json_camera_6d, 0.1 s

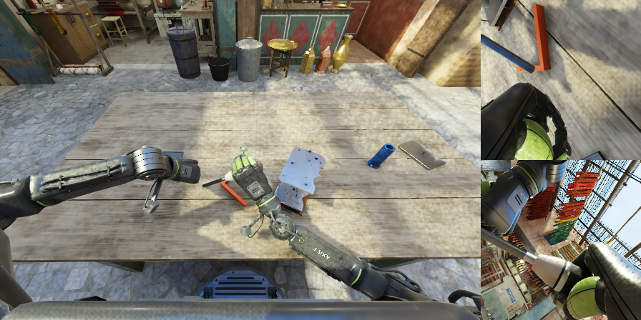R -7 4 538, -25 -64 73, -55 -53 -65, 0, tips 15 43 122, 21 49 125, 4 45 121, -12 47 122, -27 89 109. L -200 62 613, -42 11 90, -90 -16 -40, 0, tips 18 -39 106, 19 -52 108, 6 -45 63, -11 -43 56, -22 -42 51. Base. Head 0 50. Camera 580, 0 -64 -77
{"right": {"position": [-0.007, 0.004, 0.538], "rotation": [-0.797, 0.564, 0.219, -0.551, -0.527, -0.647], "gripper": 0.000, "thumb": [0.015, 0.043, 0.122], "index": [0.021, 0.049, 0.125], "middle": [0.004, 0.045, 0.121], "ring": [-0.012, 0.047, 0.122], "little": [-0.027, 0.089, 0.109]}, "left": {"position": [-0.200, 0.062, 0.613], "rotation": [-0.097, 0.981, -0.166, -0.904, -0.157, -0.397], "gripper": 0.000, "thumb": [0.018, -0.039, 0.106], "index": [0.019, -0.052, 0.108], "middle": [0.006, -0.045, 0.063], "ring": [-0.011, -0.043, 0.056], "little": [-0.022, -0.042, 0.051]}, "base": [0.000, 0.000, 0.000], "head": [0.001, 0.872]}

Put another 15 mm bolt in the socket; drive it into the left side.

{"right": {"position": [-0.007, 0.004, 0.537], "rotation": [-0.797, 0.565, 0.215, -0.550, -0.530, -0.645], "gripper": 0.000, "thumb": [0.020, 0.064, 0.113], "index": [0.018, 0.023, 0.110], "middle": [0.004, 0.043, 0.121], "ring": [-0.012, 0.047, 0.122], "little": [-0.027, 0.089, 0.109]}, "left": {"position": [-0.198, 0.065, 0.610], "rotation": [-0.172, 0.974, -0.145, -0.905, -0.215, -0.366], "gripper": 0.000, "thumb": [0.018, -0.042, 0.105], "index": [0.020, -0.047, 0.105], "middle": [0.006, -0.044, 0.064], "ring": [-0.011, -0.043, 0.056], "little": [-0.022, -0.042, 0.051]}, "base": [0.000, 0.000, 0.000], "head": [0.001, 0.872]}
